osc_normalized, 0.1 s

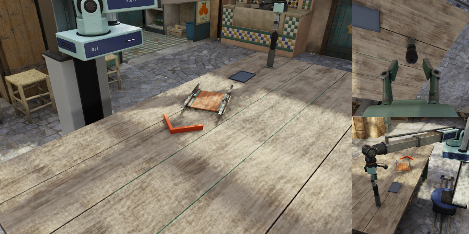R 555 863 237, 0 -1 -100, -35 94 -1, 60. Base. Camera 1292 -750 610, -60 63 -50, 73 68 0

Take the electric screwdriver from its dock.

[0.002, 0.001, -0.001, 0.002, 0.006, -0.003, -0.25, 0.000, 0.000, 0.000]
